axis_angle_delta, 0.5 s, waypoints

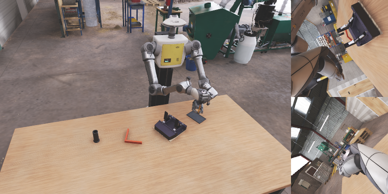R 783 55 1149, 32 95 5, 95 -32 3, 0, tips 22 61 117, 21 38 77, 6 37 77, -10 33 71. L 761 -7 974, 90 -38 -24, 38 92 -3, 0, tips 19 -44 122, 20 -56 123, 7 -48 69, -11 -46 61. Base. Camera 1713 -692 1892, -78 22 -58, 25 97 4

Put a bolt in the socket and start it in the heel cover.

right position: 0.0 0.0 0.1; rotation: -0.44 0.08 0.90 1.0; thumb: 0.2 0.8 -0.4; index: 0.1 1.2 -1.6; middle: 0.1 0.8 -1.6; ring: 0.0 1.1 -1.3
left position: 0.2 -0.1 -0.1; rotation: -0.05 -0.26 -0.96 0.6; thumb: -0.2 -0.5 -0.2; index: 0.0 0.4 -0.2; middle: 0.0 0.0 0.0; ring: 0.0 0.0 0.1
base: 0.0 0.0 0.0
